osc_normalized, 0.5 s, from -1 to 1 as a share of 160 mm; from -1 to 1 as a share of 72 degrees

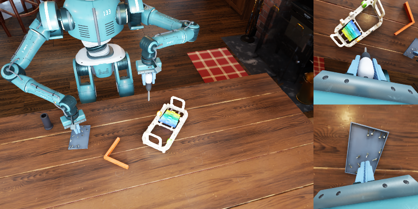R 433 -192 28, 0 0 -100, 27 -96 0, 2. L 421 197 279, -1 0 -100, 0 -100 0, 34. Base. Camera 1309 -23 1074, -66 20 -72, 26 96 2

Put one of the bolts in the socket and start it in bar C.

[-0.019, 0.133, 0.123, -0.007, 0.074, -0.253, 0.99, 0.001, -0.014, 0.002, 0.000, 0.000, 0.000, 1.00, 0.000, 0.000, 0.000]
